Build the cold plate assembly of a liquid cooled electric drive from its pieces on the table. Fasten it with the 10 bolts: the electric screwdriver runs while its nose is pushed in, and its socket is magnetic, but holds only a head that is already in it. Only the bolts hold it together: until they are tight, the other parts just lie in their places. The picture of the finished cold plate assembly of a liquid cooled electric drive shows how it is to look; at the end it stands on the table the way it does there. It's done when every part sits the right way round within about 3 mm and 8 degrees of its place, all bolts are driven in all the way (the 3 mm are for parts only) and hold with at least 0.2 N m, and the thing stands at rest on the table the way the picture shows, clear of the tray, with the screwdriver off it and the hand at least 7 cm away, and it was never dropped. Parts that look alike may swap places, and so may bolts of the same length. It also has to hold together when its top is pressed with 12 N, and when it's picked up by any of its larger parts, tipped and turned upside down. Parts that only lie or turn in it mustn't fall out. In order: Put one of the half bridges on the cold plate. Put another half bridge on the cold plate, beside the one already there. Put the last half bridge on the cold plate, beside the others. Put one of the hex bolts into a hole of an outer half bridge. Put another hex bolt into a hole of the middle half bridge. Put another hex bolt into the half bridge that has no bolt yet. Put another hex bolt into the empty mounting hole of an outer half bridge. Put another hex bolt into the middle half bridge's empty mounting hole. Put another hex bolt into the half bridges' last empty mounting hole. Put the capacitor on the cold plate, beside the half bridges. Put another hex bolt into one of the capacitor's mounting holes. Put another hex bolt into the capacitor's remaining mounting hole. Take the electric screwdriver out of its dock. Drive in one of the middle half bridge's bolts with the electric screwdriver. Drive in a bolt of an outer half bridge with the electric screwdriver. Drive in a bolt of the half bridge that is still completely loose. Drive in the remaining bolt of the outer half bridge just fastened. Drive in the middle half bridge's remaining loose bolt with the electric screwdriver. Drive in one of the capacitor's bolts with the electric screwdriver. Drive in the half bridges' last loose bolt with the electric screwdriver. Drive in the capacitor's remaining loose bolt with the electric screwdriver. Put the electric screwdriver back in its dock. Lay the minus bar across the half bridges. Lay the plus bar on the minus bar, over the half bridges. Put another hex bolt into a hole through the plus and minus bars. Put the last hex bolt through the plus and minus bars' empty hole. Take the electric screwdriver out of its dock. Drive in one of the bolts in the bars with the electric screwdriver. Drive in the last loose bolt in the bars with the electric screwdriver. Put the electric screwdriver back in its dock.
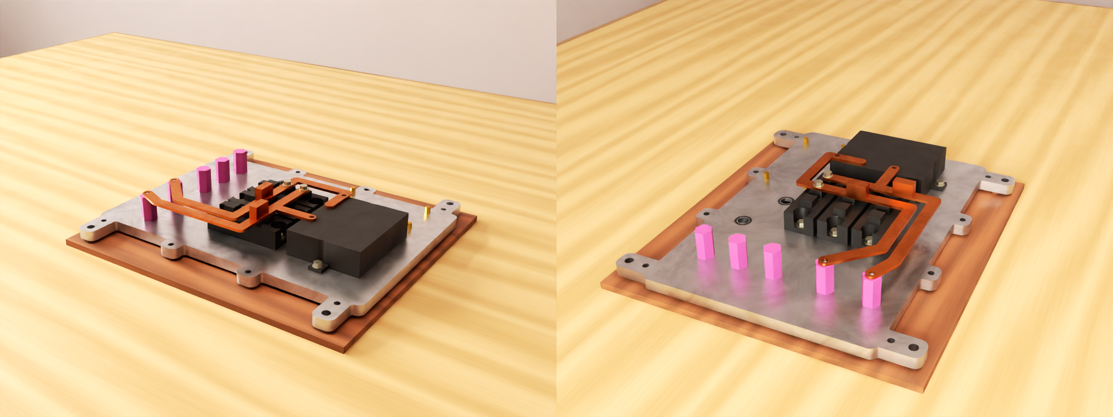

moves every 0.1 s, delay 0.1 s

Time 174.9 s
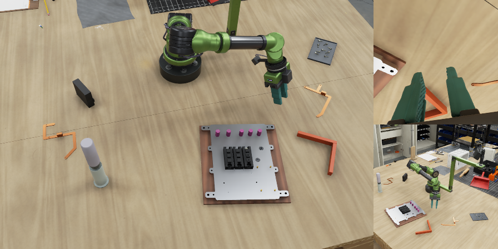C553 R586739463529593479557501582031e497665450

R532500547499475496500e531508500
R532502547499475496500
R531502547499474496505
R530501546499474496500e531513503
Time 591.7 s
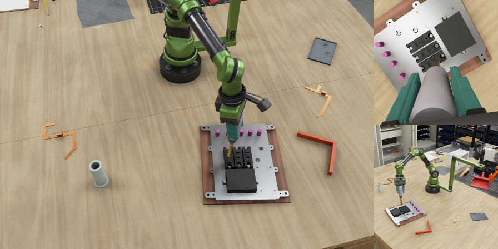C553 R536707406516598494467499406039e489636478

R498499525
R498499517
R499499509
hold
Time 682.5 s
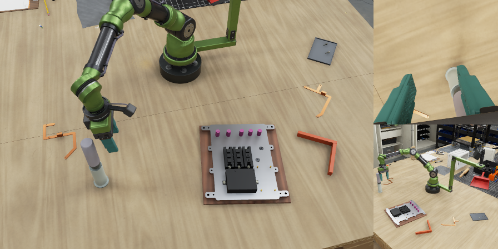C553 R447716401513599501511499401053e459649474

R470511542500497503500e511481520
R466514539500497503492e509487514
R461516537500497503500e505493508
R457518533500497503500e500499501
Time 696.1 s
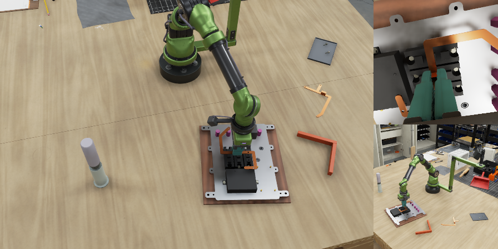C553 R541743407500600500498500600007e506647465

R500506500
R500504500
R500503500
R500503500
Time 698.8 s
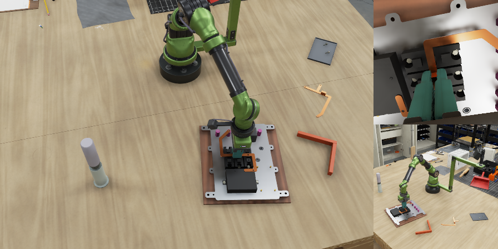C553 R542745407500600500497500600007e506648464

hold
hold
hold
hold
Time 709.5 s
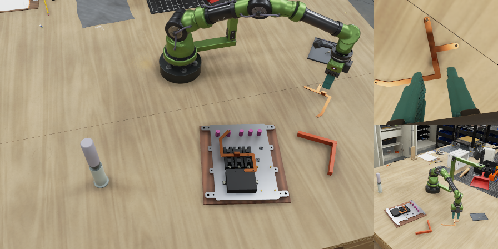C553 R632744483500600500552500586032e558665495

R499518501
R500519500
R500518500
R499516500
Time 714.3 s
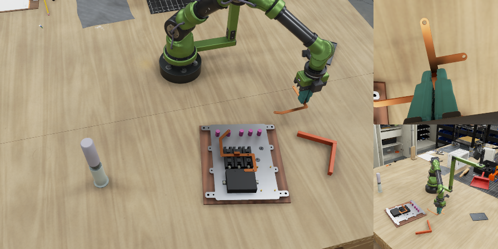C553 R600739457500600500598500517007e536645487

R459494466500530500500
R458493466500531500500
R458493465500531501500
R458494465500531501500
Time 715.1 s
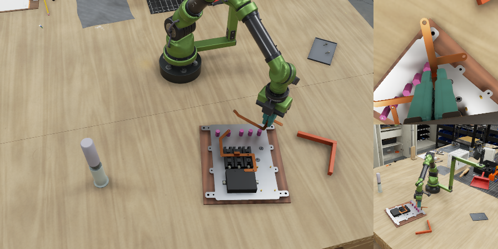C553 R564734428500600500573500432007e523640483

R459498465500531501500
R459499465499530500500
R461501466499529500500
R464502470500527500500
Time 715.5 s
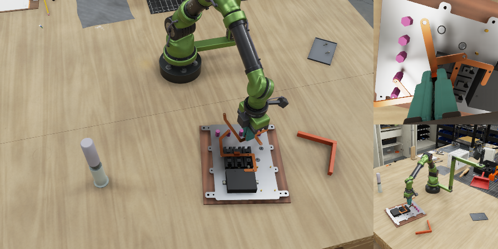C553 R546734413500600500535500406007e520642477

R471506476500521500500
R479509481499516500500
R487511488500510500500
R493511494500505500500
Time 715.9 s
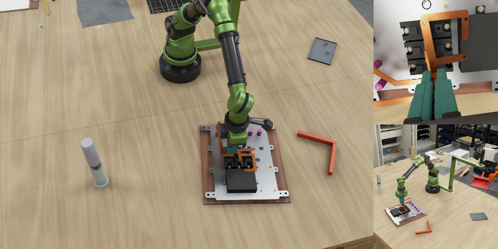C553 R535736404500600500508500400007e519645472

R497510498
R499507500500501500500
hold
hold
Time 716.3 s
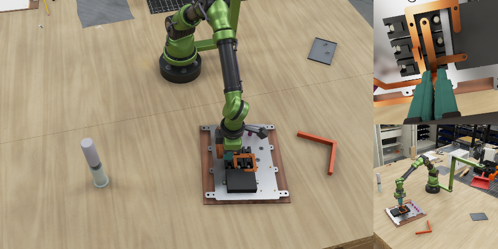C553 R533740402500600500503500400007e519647470

hold
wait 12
R500501500
R500502500
R500504500
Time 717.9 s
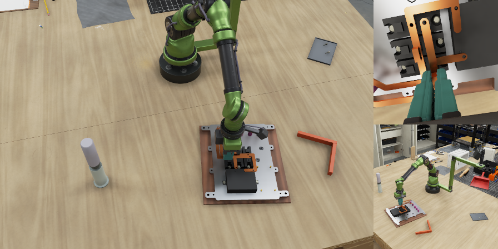C553 R533741402500600500503500400007e520647470

R500507500
R500508499
R500506499
R500505500
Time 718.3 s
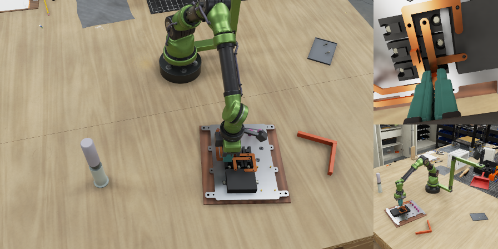C553 R533743402500600500503500400007e520648469

R500504501
R500503501
R500502501
hold
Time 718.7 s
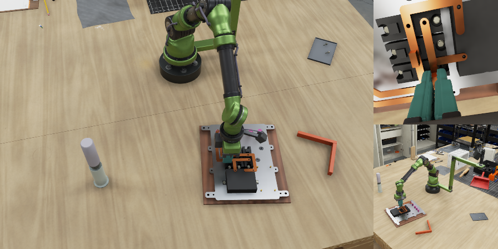C553 R533745402500600500503500400007e520649468

R500501500
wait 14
R500501500500500500515
R500501500500500500510
hold
hold
hold
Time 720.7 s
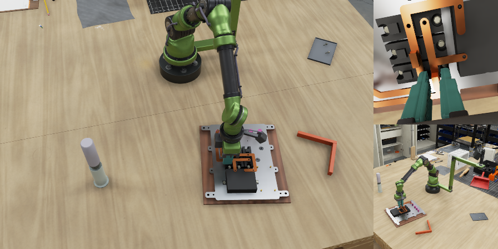C553 R533745402500600500503500400017e520649468

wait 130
R500498500
R500494500
R503490502500498501500
R506488506500495501500
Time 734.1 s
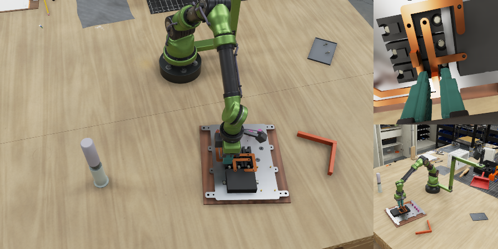C553 R533744402500600500503500400017e520648469

R512487514500490501500
R518487522500485501500
R525490529500480501500
R530494535500476502504
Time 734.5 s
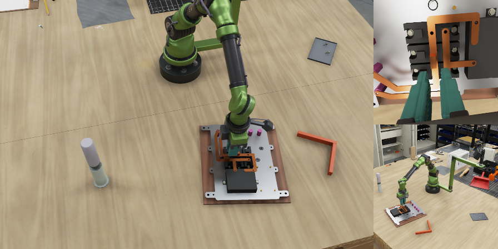C553 R538739408499600500517500401017e521644474

R533497539499473502500
R534498541499472502503
R535499541499472502500
R536500540499472502500
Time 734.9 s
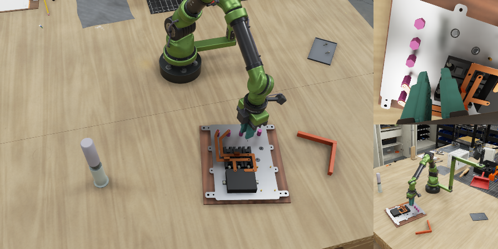C553 R552737424496600497553500415021e522639484

R536499540499472502500
R535499540499472501500
R535500540499472501500
R535501540498472501503
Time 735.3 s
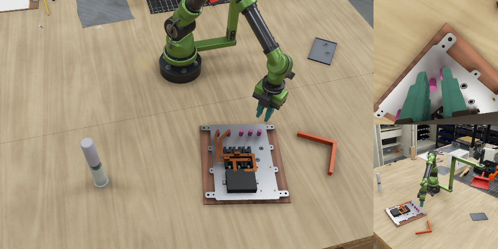C553 R567737441496600494583500444020e525636491

R535501541498472500500
R535501541498472500500
R535502541498471500500
R536503541498471500500
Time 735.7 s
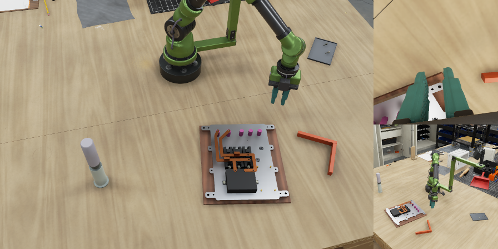C553 R584737461499599489599500489023e529636498

R536502541498472500500
R536502541498472500500
R535503542498472499500
R536504542498472499500e515509502
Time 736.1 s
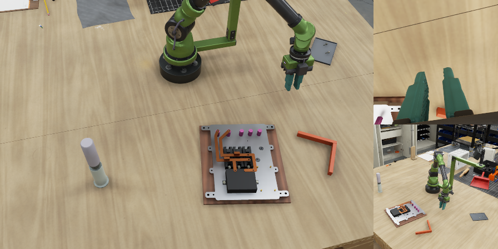C553 R600738478504599486595501531023e535639502

R537503542498472498500
R536503542499472498500e517513498
R535503544499471498500e519516496
R535504542499472498500e520519494
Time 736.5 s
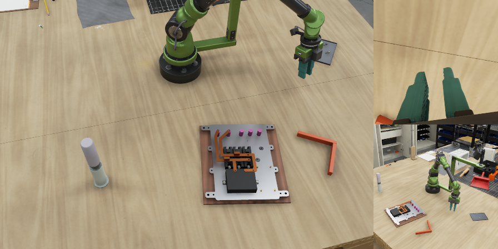C553 R616740497512598487573500568023e543644501

R535504543499472498500e522521496
R535504543499472498500e523524498
R535504543499472498500e524527499
R535504542499472497500e525530501
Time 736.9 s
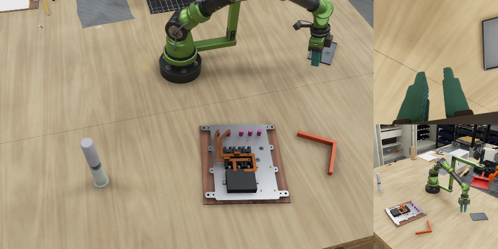C553 R631741515519598492539500592023e553655500

R536505542500472497500e526535503
R537506542500472497500e527542507
R533508537500475498500e525543510
R527511531500479498500e520539513
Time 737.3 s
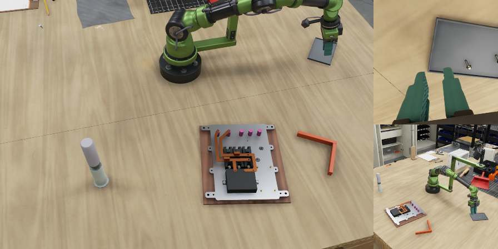C553 R646744533524597500498500600023e564672504

R520512524500484498500e514532512
R514512518501488498500e510528509
R508510510501493499500
R503508504e503512499
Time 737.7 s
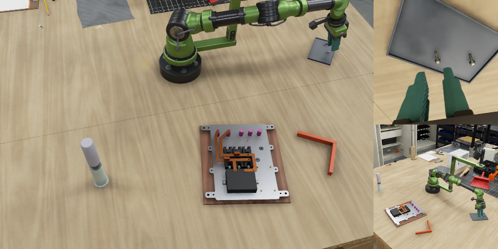C553 R654749542525597506476500597023e569684508

R500505501
hold
hold
hold
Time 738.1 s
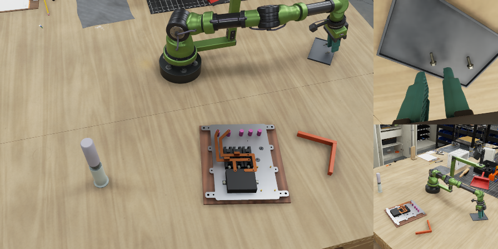C553 R654751543525597507475500597023e570686507

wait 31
R500500500500500500497
R501501500500500500507
R501503500500500500490
R501505500
R501507500
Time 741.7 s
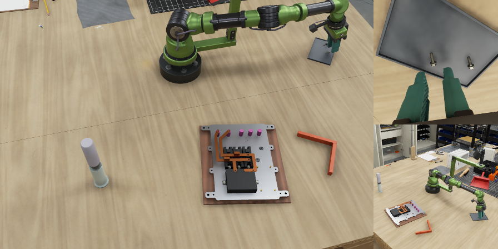C553 R655752543525597507475500597020e570686508

R500507500500500500492
R500507500
R500505500
R500503501
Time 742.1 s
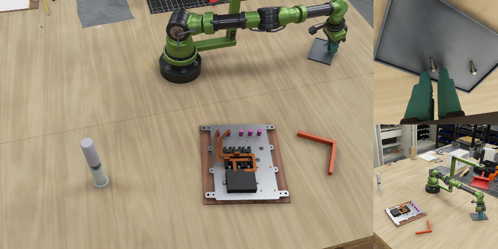C553 R655754543525597507475500597012e570688508

R500502501
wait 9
R500500500500500500495
hold
hold
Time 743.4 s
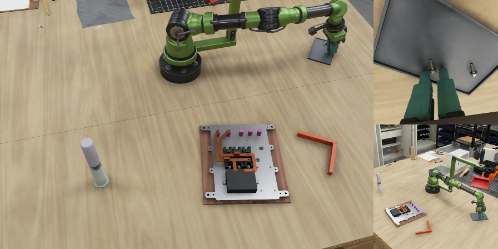C553 R655755543525597507475500597012e570688508

hold
R500500500500500500497
hold
hold
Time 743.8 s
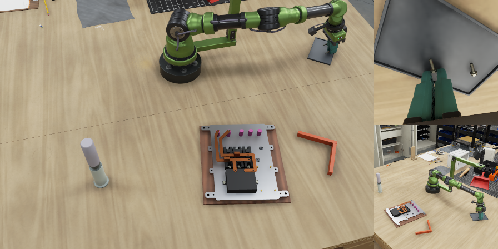C553 R655755543525597507475500597007e570688508

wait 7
R500499500
R500497500
R499495499500503500500
R498493498500509500500
R496493496500517500500
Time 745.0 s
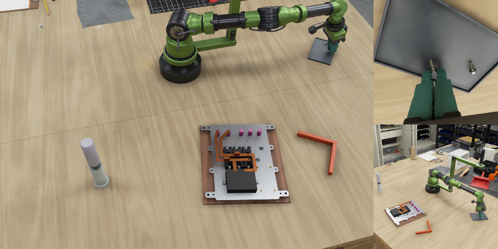C553 R654753543525597505481500598007e570686508

R494495494500526500500e498492498
R492498491500533500500e499497497
R490499491500536500500
R489500492500537500500e500498501
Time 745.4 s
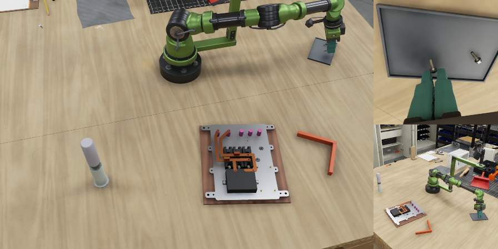C553 R651752539525597493526500597007e569683507

R489500492500537500500
R488500492500537501500e501503504
R488500492500538501500e502507503
R487501492500538500500e503511501
